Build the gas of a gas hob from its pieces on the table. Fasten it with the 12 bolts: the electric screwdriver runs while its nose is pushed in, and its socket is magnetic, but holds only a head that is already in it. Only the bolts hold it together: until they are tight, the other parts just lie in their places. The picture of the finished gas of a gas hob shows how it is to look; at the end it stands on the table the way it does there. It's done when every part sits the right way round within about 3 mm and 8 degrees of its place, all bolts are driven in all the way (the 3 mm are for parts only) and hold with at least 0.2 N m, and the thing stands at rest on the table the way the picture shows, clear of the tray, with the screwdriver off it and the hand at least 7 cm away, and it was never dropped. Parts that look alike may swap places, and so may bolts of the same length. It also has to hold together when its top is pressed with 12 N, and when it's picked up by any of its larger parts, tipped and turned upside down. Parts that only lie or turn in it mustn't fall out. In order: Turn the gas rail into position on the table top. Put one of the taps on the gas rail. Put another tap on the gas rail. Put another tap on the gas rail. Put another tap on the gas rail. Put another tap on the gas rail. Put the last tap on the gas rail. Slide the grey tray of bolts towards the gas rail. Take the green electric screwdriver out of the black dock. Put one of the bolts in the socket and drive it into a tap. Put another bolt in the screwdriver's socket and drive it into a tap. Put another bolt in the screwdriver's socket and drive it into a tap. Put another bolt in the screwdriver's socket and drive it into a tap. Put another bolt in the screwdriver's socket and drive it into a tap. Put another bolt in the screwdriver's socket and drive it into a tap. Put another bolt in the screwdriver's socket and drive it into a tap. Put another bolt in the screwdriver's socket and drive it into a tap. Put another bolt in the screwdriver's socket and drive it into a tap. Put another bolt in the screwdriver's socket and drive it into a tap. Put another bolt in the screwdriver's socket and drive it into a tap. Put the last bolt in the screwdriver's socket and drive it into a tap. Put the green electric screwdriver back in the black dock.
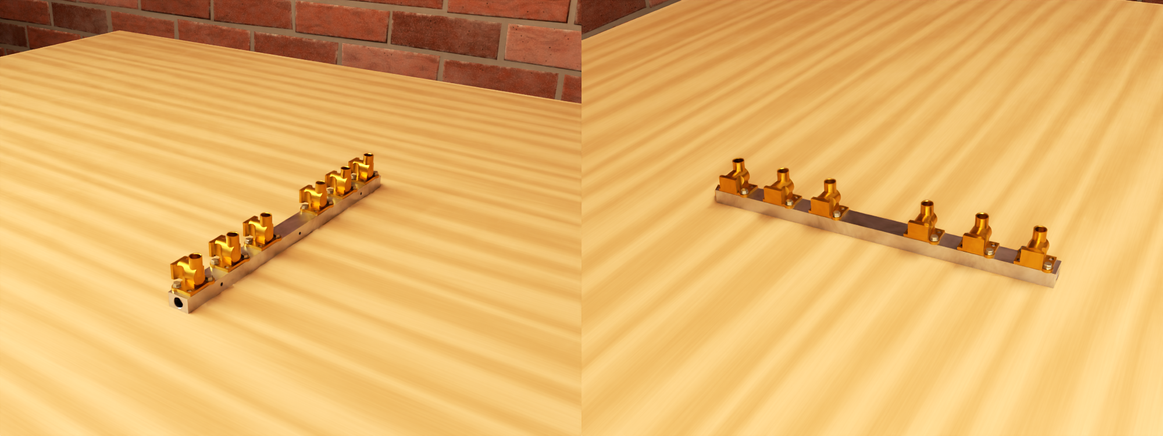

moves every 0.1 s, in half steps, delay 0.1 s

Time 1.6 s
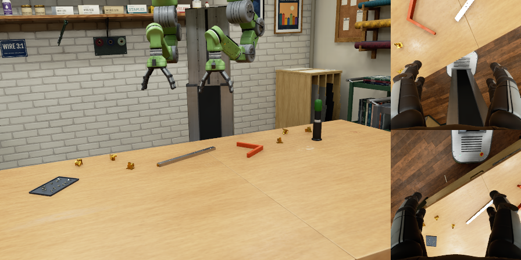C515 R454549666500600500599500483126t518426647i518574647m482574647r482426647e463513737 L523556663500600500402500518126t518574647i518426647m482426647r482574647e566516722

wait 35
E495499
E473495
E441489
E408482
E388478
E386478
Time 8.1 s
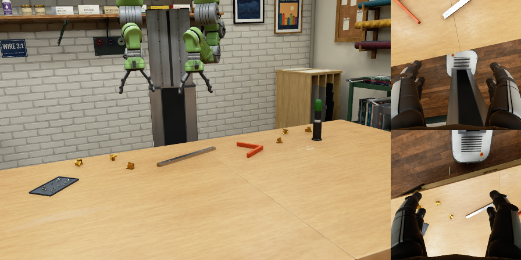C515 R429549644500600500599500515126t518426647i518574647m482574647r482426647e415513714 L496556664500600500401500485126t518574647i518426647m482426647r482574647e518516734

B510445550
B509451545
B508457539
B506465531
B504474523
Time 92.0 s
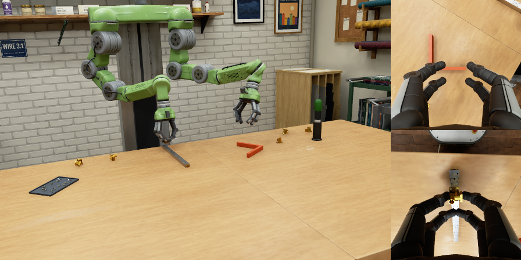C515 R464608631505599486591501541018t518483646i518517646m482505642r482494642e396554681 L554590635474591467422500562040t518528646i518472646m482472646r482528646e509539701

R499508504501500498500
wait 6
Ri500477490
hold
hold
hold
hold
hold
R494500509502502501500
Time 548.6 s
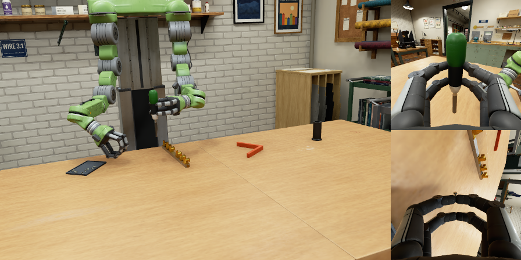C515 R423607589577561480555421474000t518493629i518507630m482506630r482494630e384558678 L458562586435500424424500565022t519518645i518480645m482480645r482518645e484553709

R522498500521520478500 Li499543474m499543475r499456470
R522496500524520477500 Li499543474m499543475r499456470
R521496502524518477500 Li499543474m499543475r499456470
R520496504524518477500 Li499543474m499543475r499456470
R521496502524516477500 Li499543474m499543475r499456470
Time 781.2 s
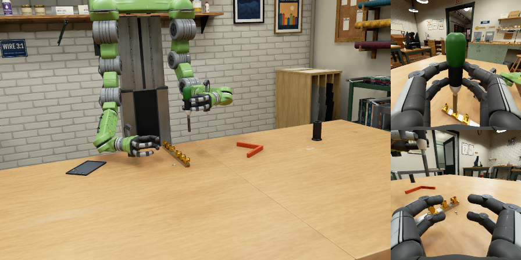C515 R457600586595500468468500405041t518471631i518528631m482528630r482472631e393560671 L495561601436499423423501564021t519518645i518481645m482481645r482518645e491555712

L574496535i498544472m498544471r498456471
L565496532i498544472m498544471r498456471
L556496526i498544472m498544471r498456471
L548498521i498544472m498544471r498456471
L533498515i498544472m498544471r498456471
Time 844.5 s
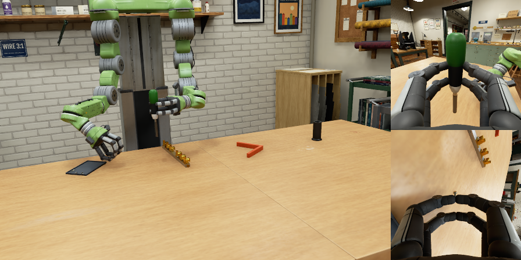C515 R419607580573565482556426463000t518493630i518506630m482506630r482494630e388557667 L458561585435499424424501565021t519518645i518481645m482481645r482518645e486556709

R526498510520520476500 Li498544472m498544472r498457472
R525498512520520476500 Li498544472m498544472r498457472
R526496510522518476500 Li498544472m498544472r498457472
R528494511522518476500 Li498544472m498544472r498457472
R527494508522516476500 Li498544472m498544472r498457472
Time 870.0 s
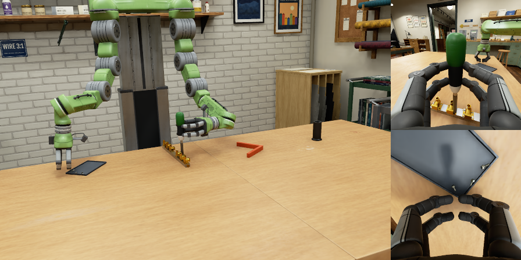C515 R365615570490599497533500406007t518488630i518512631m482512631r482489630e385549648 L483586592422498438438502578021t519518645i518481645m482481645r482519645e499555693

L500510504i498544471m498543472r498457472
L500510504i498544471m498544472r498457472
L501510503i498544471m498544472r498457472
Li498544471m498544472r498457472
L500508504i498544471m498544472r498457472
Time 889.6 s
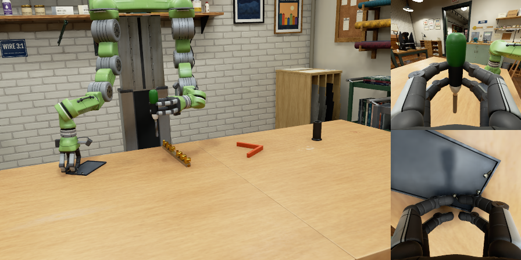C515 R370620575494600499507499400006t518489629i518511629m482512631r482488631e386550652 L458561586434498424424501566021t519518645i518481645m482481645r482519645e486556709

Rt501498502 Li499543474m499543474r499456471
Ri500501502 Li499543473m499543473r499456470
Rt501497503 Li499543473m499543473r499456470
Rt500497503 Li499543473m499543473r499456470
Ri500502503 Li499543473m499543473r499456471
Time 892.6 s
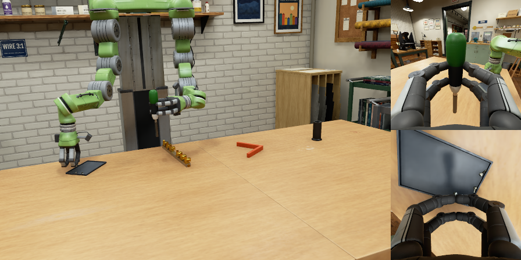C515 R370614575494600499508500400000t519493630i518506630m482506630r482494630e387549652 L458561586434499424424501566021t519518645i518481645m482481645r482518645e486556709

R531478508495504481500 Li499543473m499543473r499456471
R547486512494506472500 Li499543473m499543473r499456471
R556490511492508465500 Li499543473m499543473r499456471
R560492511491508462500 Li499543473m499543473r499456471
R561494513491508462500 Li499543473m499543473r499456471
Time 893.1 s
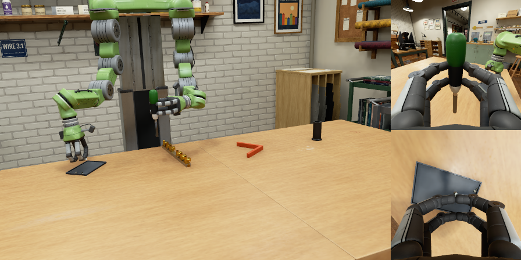C515 R383610577519598492501492400000t519493630i518506630m482506630r482494630e387549657 L458561586434499424424501566021t519518645i518481645m482481645r482518645e486556709

R563496514491508462500 Li499543473m499543473r499456471
R563494514492510460500 Li499543473m499543473r499456471
R563492514492508460500 Li499543473m499543473r499456471
R563490514494508461500 Li499543473m499543473r499456471
R564492512493508463500 Li499543473m499543473r499456471
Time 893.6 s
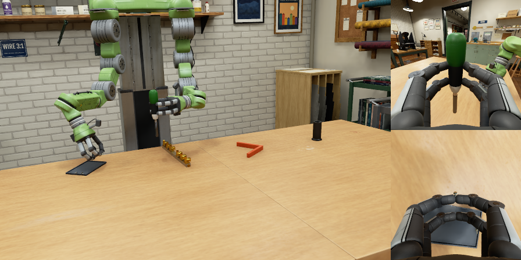C515 R399608579547587484491487401000t519493630i518506630m482506630r482494630e387551664 L458561586434499424424501566021t519518645i518481645m482481645r482518645e486556709

R564494512494508461500 Li499543473m499543473r499456471
R563496514494506461500 Li499543473m499543473r499456471
R563494514494506461500 Li499543473m499543473r499456471
R563494514494506461500 Li499543473m499543473r499456471
R564494517494504461500 Li499543473m499543473r499456471
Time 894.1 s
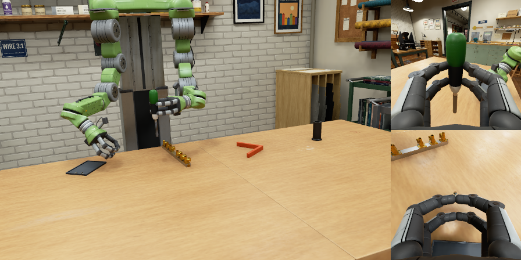C515 R416606582572566476480487403000t519493630i518506630m482506630r482494630e389553670 L458561586434499424424501566021t519518645i518481645m482481645r482518645e486556709

R563494516494504461500 Li499543473m499543473r499456471
R563498516496504460500 Li499543473m499543473r499456471
R561500513496504460500e505520509 Li499543473m499543473r499456471
R561498513494504461500 Li499543473m499543473r499456471e500494500
R561498513496502462500e504516501 Li499543473m499543473r499456471
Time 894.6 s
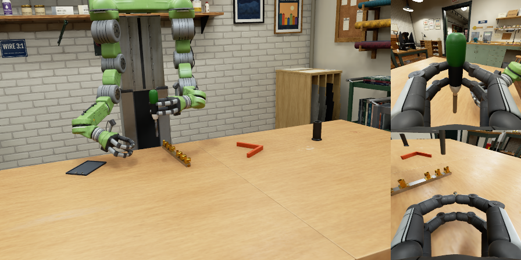C515 R433605585589536471473492404000t519493630i518506630m482506630r482494630e390557675 L458562586434499424424501565021t519518645i518481645m482481645r482518645e486556709

R564494512496502460500 Li499543473m499543473r499456471e500490500
R564498512496502462500 Li499543473m499543473r499456471
R561494509496504466500 Li499543473m499543473r499456471
R558496505498504473500 Li499543473m499543473r499456471
R556490498498502482500t500504498 Li499543473m499543473r499456471
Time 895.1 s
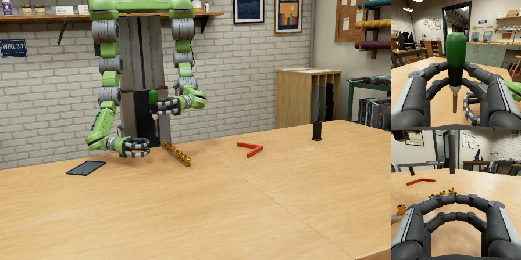C515 R450603587595506468468498405000t519493630i518506630m482506630r482494630e392559673 L458562586434499424424501565021t519518645i518481645m482481645r482518645e486555709

R549488496 Li499543473m499543473r499456471
R534488494 Li499543473m499543473r499456471
R521492495 Li499543473m499543473r499456471
Li499543473m499543473r499456471
Li499543473m499543473r499456471
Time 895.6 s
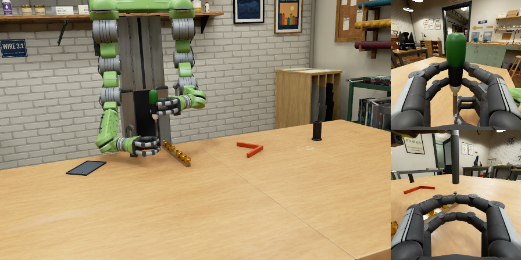C515 R459601585595500468468500405000t519493630i518506630m482506630r482494630e394559671 L458561586434499424424501566021t519518645i518481645m482481645r482518645e486555709

Li499543473m499543473r499456471
Li499543473m499543473r499456471
R501498503 Li499543473m499543473r499456471
Li499543473m499543473r499456471
Li499543473m499543473r499456471
Li499543473m499543473r499456471
Li499543473m499543473r499456471
Li499543473m499543473r499456471
Li499543473m499543473r499456471
Li499543473m499543473r499456471
R499492502 Li499543473m499543473r499456471
R500486500 Li499543473m499543473r499456471
R500484500 Li499543473m499543473r499456471
R501484503 Li499543473m499543473r499456471
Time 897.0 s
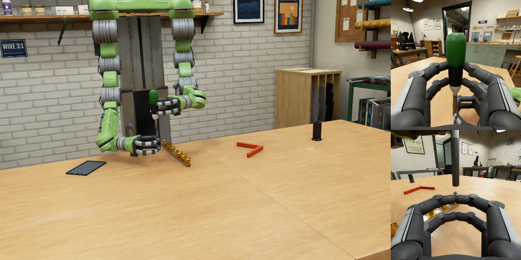C515 R459600585595500468468500405000t519493630i518506630m482506630r482494630e394559671 L458561586434499424424501566021t519518645i518481645m482481645r482518645e486555709

R499486502 Li499543473m499543473r499456471
R499488502 Li499543473m499543473r499456471
R500490500 Li499543473m499543473r499456471
R500490500 Li499543473m499543473r499456471
R500492500498500499500 Li499543473m499543473r499456471
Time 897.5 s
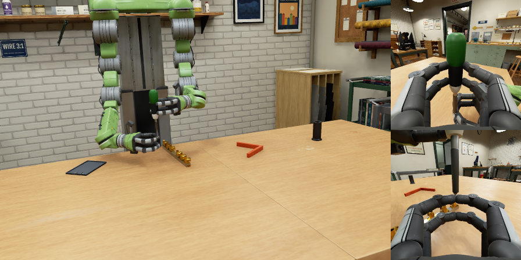C515 R459597585595501468468500405000t519493630i518506630m482506630r482494630e393559673 L458561586434498424424501566021t519518645i518481645m482481645r482518645e486555709

R502496501i500492495 Li499543473m499543473r499456471
R501496503 Li499543473m499543473r499456471
R499496504 Li499543473m499543473r499456471
R497496503 Li499543473m499543473r499456471
R496496500 Li499543473m499543473r499456471
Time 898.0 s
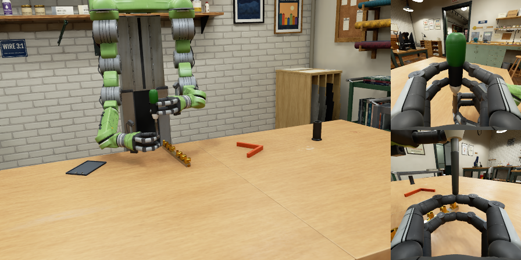C515 R459596585595500468468499405000t519493630i518506630m482506630r482494630e393559673 L458561586434499424424501566021t519518645i518481645m482481645r482519645e486555709

R498496499 Li499543473m499543473r499456471
R501496498 Li499543473m499543473r499456471
R504496500 Li499543473m499543473r499456471
R504496501 Li499543473m499543473r499456471
R501496503 Li499543473m499543473r499456471
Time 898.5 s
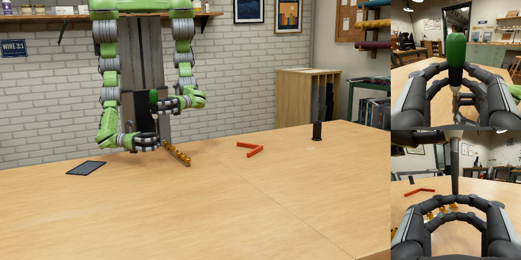C515 R459596585595500468468499405000t519493630i518506630m482506630r482494630e394559672 L458561586434498424424501565021t519518645i518481645m482481645r482518645e486555709

R499498504 Li499543473m499543473r499456471
Li499543473m499543473r499456471
Li499543473m499543473r499456471
Li499543473m499543473r499456471
Li499543473m499543473r499456471
Li499543473m499543473r499456471
Li499543473m499543473r499456471
Li499543473m499543473r499456471
Li499543473m499543473r499456471
R499496502t500505497i500491494m500490494r500510494 Li499543473m499543473r499456471
R499494502t500511492i500483487m500482487r500518487 Li499543473m499543473r499456471
R499490502t500517487i500474478m500474478r500526478 Li499543473m499543473r499456471
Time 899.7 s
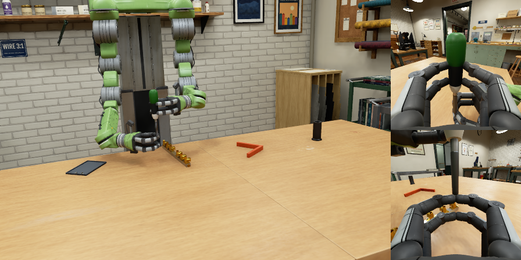C515 R459596585595500468468499405000t519493630i518506630m482506630r482494630e393559672 L458561586434498424424501566021t519518645i518481645m482481645r482518645e486555709

R499488502t500518485i500473475m500473476r500527476 Li499543473m499543473r499456471
R499488502i500472475m500472476r500528476 Li499543473m499543473r499456471
Rr500528477 Li499543473m499543473r499456471
Rt499518486m500473477r500527477 Li499543473m499543473r499456471
R500494500t499515489i500475480m500476481r500524481 Li499543473m499543473r499456471
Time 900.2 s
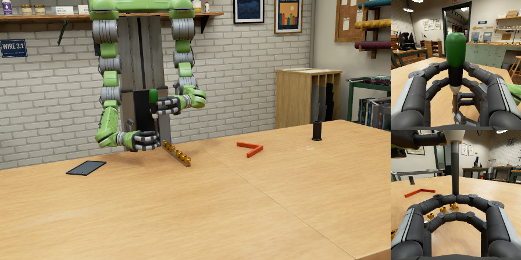C515 R459595585595500468468499405000t519494630i518506630m482505630r482495629e393559673 L458561586434498424424501566021t519518645i518481645m482481645r482519645e486555709

Ri500477481m500477482r500523482 Li499543473m499543473r499456471
R499498502 Li499543473m499543473r499456471
R499502502t500514490i500478482m500478484r500522484 Li499543473m499543473r499456471
R501502503t500513490i500479483m500479484r500521484 Li499543473m499543473r499456471
R501502503t500510493i500482487m500482488r500518488 Li499543473m499543473r499456471
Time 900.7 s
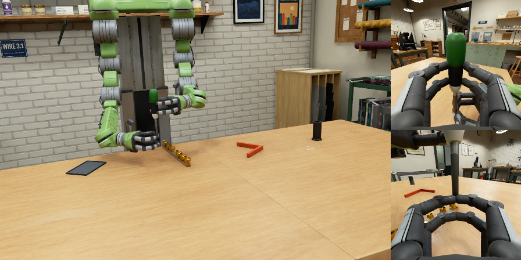C515 R459595585595500468468499405000t518494630i518506630m482505630r482495630e393559673 L458561586435498424424501565021t519518645i518481645m482481645r482518645e486555709

Ri500483487m500483488r500517488 Li499543473m499543473r499456471
Ri500482487m500482488r500518488 Li499543473m499543473r499456471
Rt501511492i500481486m500482487r500518487 Li499543473m499543473r499456471
Ri500481485m500481486r500519486 Li499543473m499543473r499456471
Rt500512492i500480485m500480486r500520486 Li499543473m499543473r499456471
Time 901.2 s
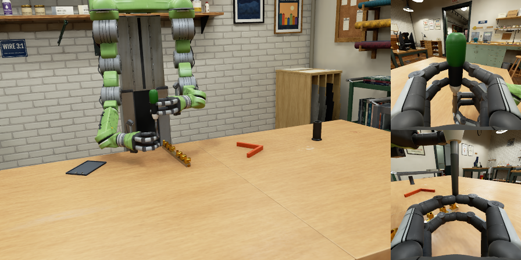C515 R459596585595500468468499405000t518494630i518506630m482505630r482495630e393559673 L458561586434498424424501565021t519518645i518481645m482481645r482518645e486555709

Rt500512491i500479484m500480485r500520485 Li499543473m499543473r499456471
Rt500513490i500479483m500479484r500521484 Li499543473m499543473r499456471
Ri500478482 Li499543473m499543473r499456471
R499498502t500510492i500482487m500483488r500517488 Li499543473m499543473r499456471
Rt500504498i500493497m500493497r500507497 Li499543473m499543473r499456471
Rt500499500i500501500m500500501r500500501 Li499543473m499543473r499456471
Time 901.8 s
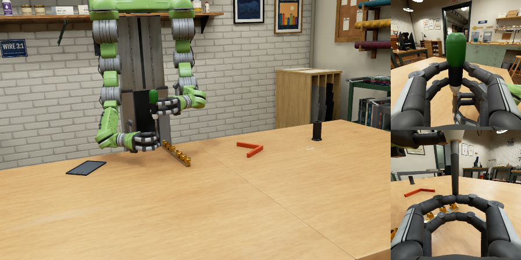C515 R459596585595500468468499405000t519494630i518506631m482505630r482495630e393559673 L458561586434498424424501566021t519518645i518481645m482481645r482518645e486555709

Rt500498500m500501500r500499500 Li499543473m499543473r499456471
Rt500498500i500502500m500501499r500499499 Li499543473m499543473r499456471
Rt500497500i500503500m500502499r500498499 Li499543473m499543473r499456471
Rt500494500i500507500m500506499r500494499 Li499543473m499543473r499456471
Rt500490500i500511500m500508500r500492500 Li499543473m499543473r499456471
Rt500492500i500510500m500507500 Li499543473m499543473r499456471
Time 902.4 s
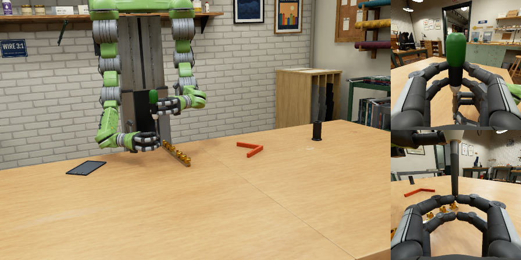C515 R459596585595500468468499405003t518490630i518509630m482509630r482491630e393559673 L458561586434499424424501566021t519518645i518481645m482481645r482518645e486555709

Rt500497500i500505500 Li499543473m499543473r499456471
Ri500501500r500498500 Li499543473m499543473r499456471
Ri500499500m500501500 Li499543473m499543473r499456471
R499500504t500499500i500501500m500503500r500497500 Li499543473m499543473r499456471
R494510504t500494500i500506500m500507500r500493500 Li499543473m499543473r499456471
R490520505t500498500i500502500m500503500r500497500 Li499543473m499543473r499456471
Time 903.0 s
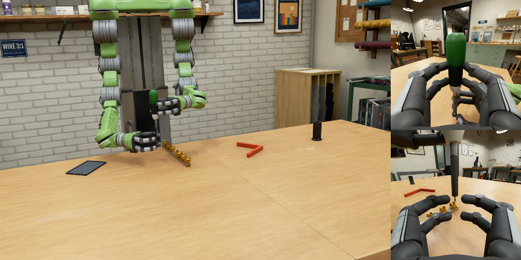C515 R459596585595500468468499405018t518483630i518517630m482516631r482484630e393559673 L458562586434499424424501566021t519518645i518481645m482481645r482518645e486555709

R490522505t500494500i500506500m500507500r500493500 Li499543473m499543473r499456471
R492518503t500492501i500508500m500508500r500492500 Li499543473m499543473r499456471
R495510502 Li499543473m499543473r499456471
Rt500496500 Li499543473m499543473r499456471
Li499543473m499543473r499456471
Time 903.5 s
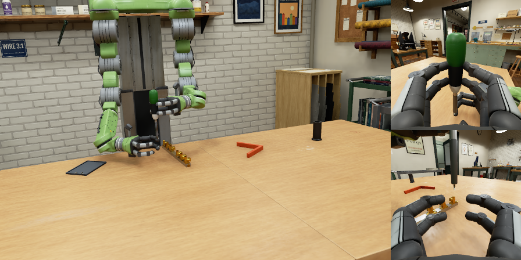C515 R457601585595500468468499405039t518472631i518527631m482527631r482473631e393560671 L458561586434499424424501566021t519518645i518481645m482481645r482518645e486555709

Li499543473m499543473r499456471
Li499543473m499543473r499456471
Li499543473m499543473r499456471
Li499543473m499543473r499456471
Li499543473m499543473r499456471
Li499543473m499543473r499456471
Li499543473m499543473r499456471
Li499543473m499543473r499456471
Li499543473m499543473r499456471
Li499543473m499543473r499456471
Li499543473m499543473r499456471
Li499543473m499543473r499456471
Li499543473m499543473r499456471
Li499543473m499543473r499456471
Li499543473m499543473r499456471
Li499543473m499543473r499456471
R497500503 L504498501i499543473m499543473r499456471
R489500506 L516502498502500501500i499543473m499543473r499456471
R479500511 L531506497503502503500i499543473m499543473r499456471
R472500512 L548508499505504504500i499543473m499543473r499456471
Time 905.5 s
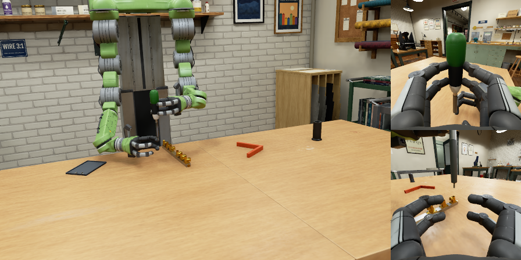C515 R456601586595500468468499405040t518472630i518528631m482528631r482472631e393560671 L460562585435499424424501565021t519518645i518481645m482481645r482518645e487555709

R468498511501500503500t500501500i500498500m500499500r500501500 L560510500507506503500i499543473m499543473r499456471
R466498500500498511500 L571514495507506503500i499543473m499543473r499456471
R459498490499498523500t500505500i500496500m500495500r500504500 L576518493509506504500i499543473m499543473r499456471
R444498484501496537500t500504499i500495498m500494498r500506498 L576520493509506504500i499543473m499543473r499456471
R424498481502496550500t500509496i500487494m500486494r500514494 L569524495507506503500i499543473m499543473r499456471
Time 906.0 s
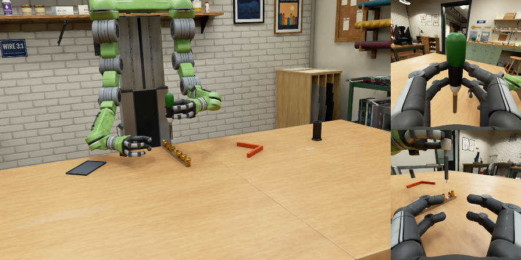C515 R447601586595508469469497405036t518474630i518526630m482527631r482473631e392559674 L476566584431501428428494569021t519518645i518481645m482481645r482518645e492554701

R407502474503496559500t500515493i500478488m500478488r500522488 L553534497506504502500i499543473m499543473r499456471
R399504471505494564500t500515493i500479489m500479489r500521489 L535540499504502501500i499543473m499543473r499456471
R398502469504492566500t500515494i500480490m500481490r500519490 L515544500i499543473m499543473r499456471
R398502471506492567500t500509498i500490499m500490498r500511498 L504538500i499543473m499543473r499456471
R399500473507492565500t500511497i500488497m500485494r500515495 L499530502i499543473m499543473r499456471
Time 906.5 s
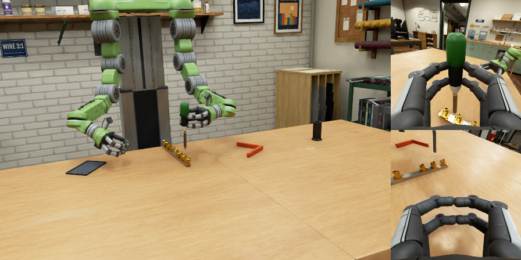C515 R423604580580554474478485404000t518491624i518504620m482506622r482494621e389555670 L488575583428503430431489571021t519518645i518481645m482481645r482518645e499552693

R401500474509490566500t500510497i500488496m500486494r500514495 L499518502i499543473m499543473r499456471
R403502473511486565500t500496505i500508507m500506506r500494506 Li499543473m499543473r499456471
R406504472511486565500 Li499543473m499543473r499456471
R407506470513486565500t500495503 Li499543473m499543473r499456471
R408504473514484563500r500496502 Li499543473m499543473r499456471
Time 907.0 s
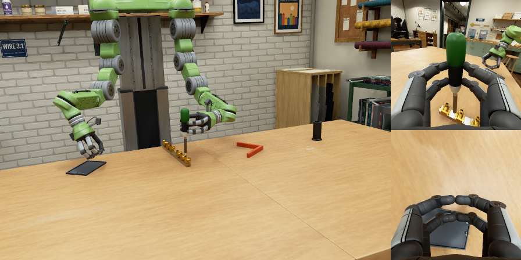C515 R396606572540591485496486401002t518490630i518508629m482509629r482492629e387549658 L488580583428503430430490571021t519518645i518481645m482481645r482518645e500552692

R411502474513484559500 Li499543473m499543473r499456471
R423508478512486552500 Li499543473m499543473r499456471
R446526483508490540500 Li499543473m499543473r499456471
R469536490505494526500 Li499543473m499543473r499456471
R490534498 Li499543473m499543473r499456471
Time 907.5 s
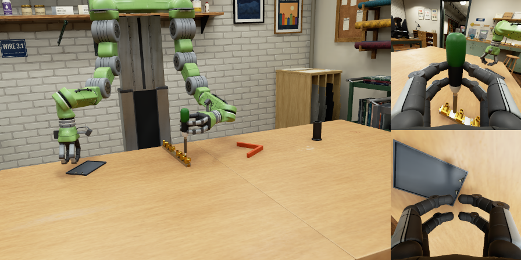C515 R374610566495600498512499401008t518488630i518512631m482512630r482488631e387545644 L488580583428503430430490571021t519518645i518481645m482481645r482518645e499552692

R499524502 Li499543473m499543473r499456471
Li499543473m499543473r499456471
R501502503 Li499543473m499543473r499456471
Li499543473m499543473r499456471
Li499543473m499543473r499456471
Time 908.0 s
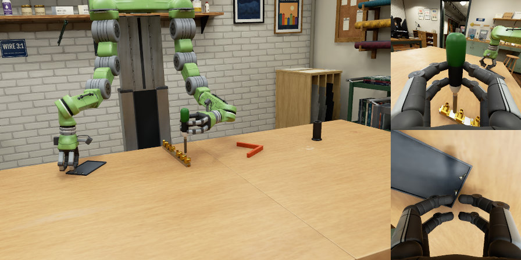C515 R372615566490599499513500401008t518488630i518512631m482512630r482488631e387546643 L488580583428503430430490571021t519518645i518481645m482481645r482518645e499552692

Li499543473m499543472r499456471
Li499543473m499543472r499456471
Li499543473m499543473r499456471
Li499543473m499543473r499456471
Li499543473m499543473r499456471
Li499543473m499543472r499456471
Li499543473m499543472r499456471
Li499543473m499543473r499456471
Li499543473m499543473r499456471
Li499543473m499543473r499456471
Li499543473m499543472r499456471
L497498503i499543473m499543472r499456471
L489500500i499543473m499543472r499456471
L483504500i499543473m499543473r499456471
L483510500i499543473m499543473r499456471
L489514502i499543473m499543472r499456471
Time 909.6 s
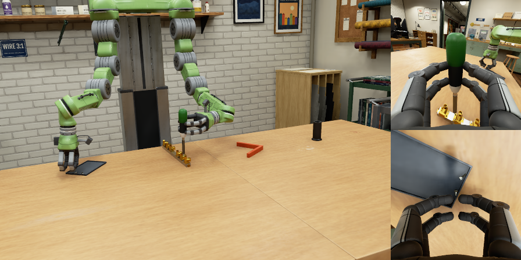C515 R372615566490599499513500401008t518488630i518512631m482512630r482488631e387546643 L485581583428503430430490571021t519518645i518481645m482481645r482518645e499553692

L496512500i499543473m499543472r499456471
L499510502i499543473m499543472r499456471
Li499543473m499543473r499456471
Li499543473m499543473r499456471
Li499543473m499543472r499456471
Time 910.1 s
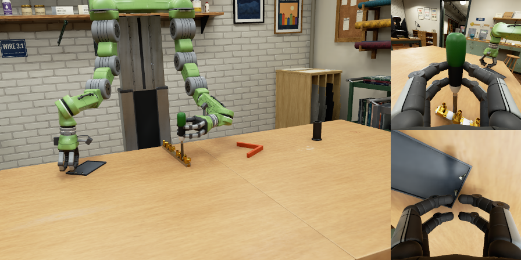C515 R372615566490599499513500401008t518488630i518512631m482512630r482488631e387546643 L484584582428503430430489571021t519518645i518481645m482481645r482518645e499553691

L499498502i499543473m499543472r499456471
Li499543473m499543472r499456471
Li499543473m499543472r499456471
Li499543473m499543473r499456472
Li499543473m499543473r499456472
Li499543473m499543472r499456471
Li499543473m499543472r499456471
Li499543473m499543472r499456471
Li499543473m499543473r499456472
Li499543473m499543473r499456472
Li499543473m499543472r499456471
Li499543473m499543472r499456471
L499500502i499543473m499543472r499456471
L497502501i499543473m499543473r499456472
L497502501i499543473m499543473r499456472
L500500500i499543473m499543472r499456471
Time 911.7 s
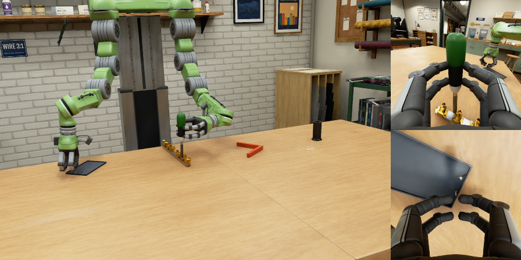C515 R372615566490599499513500401008t518488630i518512631m482512630r482488631e387546643 L484585582428503430430490571021t519518645i518481645m482481645r482518645e499553691

L501498503i499543473m499543472r499456471
L502498507i499543473m499543472r499456471
L499500508i499543473m499543473r499456472
L497500503i499543473m499543473r499456472
L497500501i499543473m499543472r499456471
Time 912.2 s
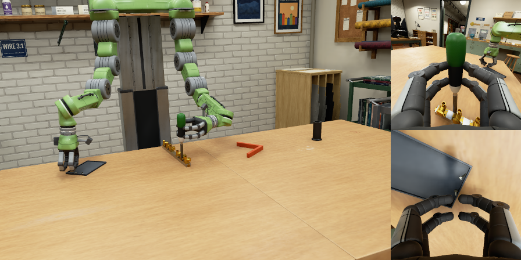C515 R372615566490599499513500401008t518488630i518512631m482512630r482488631e387546643 L484585582428503430430490571021t519518645i518481645m482481645r482518645e498553691

Li499543473m499544472r499456471
L501500503i499543473m499543473r499456472
L501498503i499543473m499543473r499456472
L501496503497500501500i499543473m499543473r499456472
L501496503i499543473m499543472r499456471
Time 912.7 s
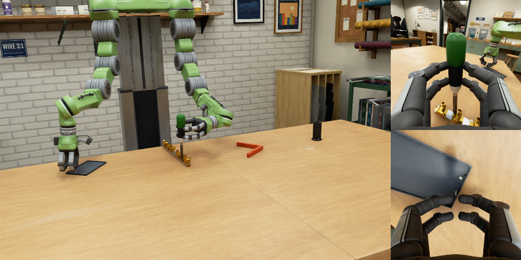C515 R372615566490599499513500401008t518488630i518512631m482512630r482488631e387546643 L484586582428503430430490571021t519518645i518481645m482481645r482518645e499553691

Li499543473m499543473r499456472
Li499543473m499543473r499456472
Li499543473m499543473r499456472
Li499543473m499543473r499456472
Li499543473m499543473r499456472
